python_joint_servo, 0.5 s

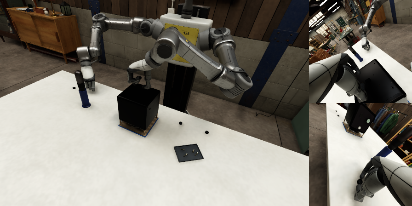R joints 5 88 -25 122 86 -37 -14, 488 -426 4, 0 0 -100, 71 71 0, 10, tips 17 33 122, 18 70 124, 7 47 80, -11 44 72. L joints 70 35 -39 102 92 -83 -14, 607 -11 229, -1 -1 -100, 0 100 -1, 16, tips 16 -28 122, 17 -74 123, 7 -47 80, -11 -44 71. Torso joints 613. Base. Camera 1117 276 599, -73 -30 -62, -43 90 7
right.servo_j([0.082, 1.543, -0.439, 2.137, 1.502, -0.642, -0.250])
right.gripper.move(0.010)
right.move_thumb(0.017, 0.033, 0.122)
right.move_index(0.018, 0.070, 0.124)
right.move_middle(0.007, 0.047, 0.080)
right.move_ring(-0.011, 0.044, 0.072)
left.servo_j([1.223, 0.609, -0.686, 1.786, 1.612, -1.444, -0.239])
left.gripper.move(0.016)
left.move_thumb(0.016, -0.028, 0.122)
left.move_index(0.017, -0.074, 0.123)
left.move_middle(0.007, -0.047, 0.080)
left.move_ring(-0.011, -0.044, 0.071)
torso.move(0.613)
base.move(0.000, 0.000, 0.000)

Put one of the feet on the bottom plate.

right.servo_j([0.080, 1.542, -0.441, 2.139, 1.496, -0.643, -0.246])
right.gripper.move(0.000)
right.move_thumb(0.018, 0.041, 0.121)
right.move_index(0.019, 0.063, 0.122)
right.move_middle(0.007, 0.047, 0.078)
right.move_ring(-0.010, 0.044, 0.070)
left.gripper.move(0.017)
left.move_middle(0.007, -0.047, 0.079)
left.move_ring(-0.011, -0.044, 0.072)
